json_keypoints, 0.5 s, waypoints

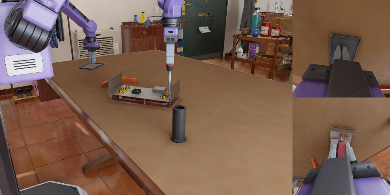R 548 -245 939, 0 0 -100, -54 -84 0, 28. L 492 563 790, 1 0 -100, 61 -79 0, 7. Base. Camera -7 -1072 1155, 45 82 -35, 88 -48 -2
{"right": {"points": [548.6, -244.7, 1059.3, 561.5, -224.5, 939.3, 535.3, -265.0, 939.4]}, "left": {"points": [490.9, 563.6, 910.3, 500.0, 552.6, 790.4, 483.2, 574.3, 790.3]}, "base": [0.0, 0.0, 0.000]}

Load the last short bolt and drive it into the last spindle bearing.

{"right": {"points": [548.2, -244.5, 1060.4, 553.6, -236.1, 940.4, 542.7, -252.9, 940.4]}, "left": {"points": [493.3, 569.1, 909.6, 508.6, 568.5, 789.7, 480.4, 574.0, 789.5]}}
